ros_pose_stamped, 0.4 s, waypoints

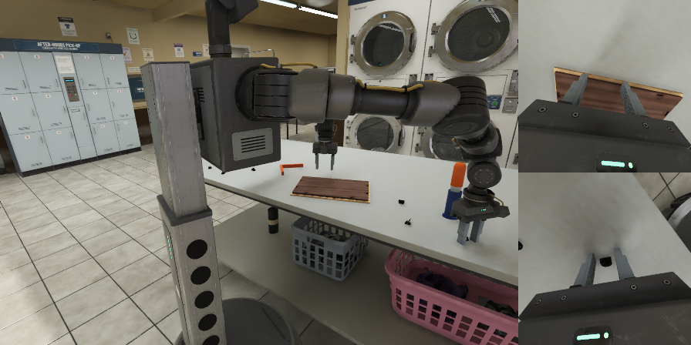R 589 -467 13, 0 0 -100, -95 31 0, 34. L 615 180 64, -1 0 -100, 63 -77 0, 60. Base. Camera -273 -791 492, 45 83 -32, 87 -49 -5
right_pose: {position: {x: 0.5892, y: -0.4670, z: 0.0127}, orientation: {x: 0.589, y: -0.808, z: -0.001, w: 0.000}}
right_gripper: {position: 0.0341}
left_pose: {position: {x: 0.6151, y: 0.1805, z: 0.0640}, orientation: {x: -0.942, y: -0.336, z: 0.004, w: 0.000}}
left_gripper: {position: 0.0598}
base: {forward: 0.0000, left: 0.0000, turn_left: 0.000}

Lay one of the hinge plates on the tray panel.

right_pose: {position: {x: 0.5894, y: -0.4672, z: 0.0125}, orientation: {x: 0.589, y: -0.808, z: -0.001, w: 0.000}}
right_gripper: {position: 0.0012}
left_pose: {position: {x: 0.6152, y: 0.1807, z: 0.0640}, orientation: {x: -0.942, y: -0.336, z: 0.004, w: 0.000}}
